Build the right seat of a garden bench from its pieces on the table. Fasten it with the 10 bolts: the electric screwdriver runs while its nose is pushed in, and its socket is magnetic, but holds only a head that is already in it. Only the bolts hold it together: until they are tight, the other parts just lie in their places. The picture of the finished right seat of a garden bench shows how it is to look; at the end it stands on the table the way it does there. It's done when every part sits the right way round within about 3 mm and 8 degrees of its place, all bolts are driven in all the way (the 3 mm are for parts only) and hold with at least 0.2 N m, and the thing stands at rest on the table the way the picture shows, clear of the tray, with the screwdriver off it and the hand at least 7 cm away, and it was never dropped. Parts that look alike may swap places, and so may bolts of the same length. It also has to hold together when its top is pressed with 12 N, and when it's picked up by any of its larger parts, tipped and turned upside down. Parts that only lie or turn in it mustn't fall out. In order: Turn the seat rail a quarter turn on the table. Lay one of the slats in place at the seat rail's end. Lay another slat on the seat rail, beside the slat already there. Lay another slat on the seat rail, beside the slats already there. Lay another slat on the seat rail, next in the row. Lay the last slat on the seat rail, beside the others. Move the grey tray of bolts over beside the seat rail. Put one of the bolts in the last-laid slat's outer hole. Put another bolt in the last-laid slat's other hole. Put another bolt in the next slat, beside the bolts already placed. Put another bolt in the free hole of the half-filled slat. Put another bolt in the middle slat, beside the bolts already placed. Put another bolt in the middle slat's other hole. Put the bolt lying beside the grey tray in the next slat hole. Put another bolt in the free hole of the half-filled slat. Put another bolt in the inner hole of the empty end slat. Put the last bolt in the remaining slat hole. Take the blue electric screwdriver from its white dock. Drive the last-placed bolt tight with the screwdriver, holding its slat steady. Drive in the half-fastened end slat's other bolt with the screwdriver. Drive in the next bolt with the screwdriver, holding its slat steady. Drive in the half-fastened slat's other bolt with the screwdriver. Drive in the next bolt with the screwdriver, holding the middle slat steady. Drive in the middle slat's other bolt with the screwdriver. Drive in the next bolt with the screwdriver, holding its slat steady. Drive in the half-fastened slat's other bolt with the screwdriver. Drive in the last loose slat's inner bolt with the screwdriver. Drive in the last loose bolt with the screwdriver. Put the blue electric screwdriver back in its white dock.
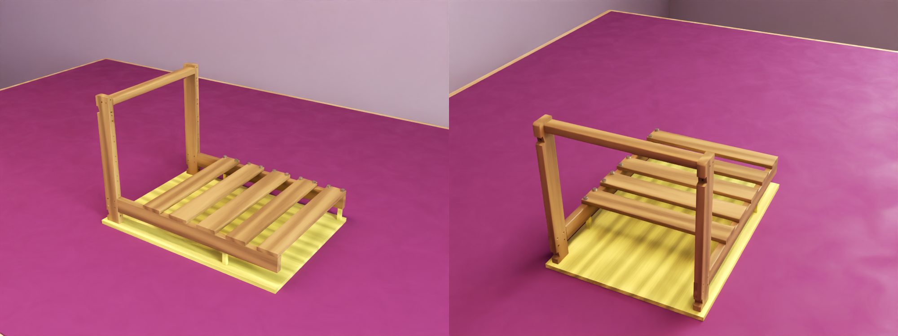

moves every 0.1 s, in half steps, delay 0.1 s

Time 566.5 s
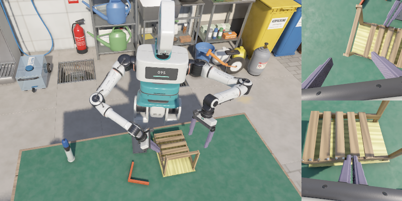C545 R528836465559580500499501400006e429765508 L583785450486595471441516579116e651731513

Re503522510
hold
R497506501
R500500500
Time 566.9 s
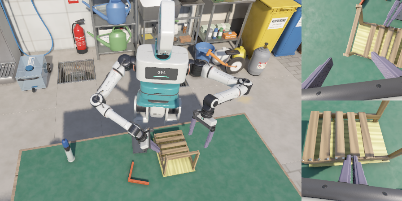C545 R528836465559580500499501400006e430768509 L583785450486595471441516579116e651731513

hold
hold
hold
hold
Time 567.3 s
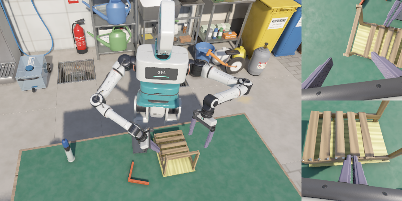C545 R528836465559581500499501400006e430768509 L583785450486595471441516579116e651731513

hold
hold
hold
hold
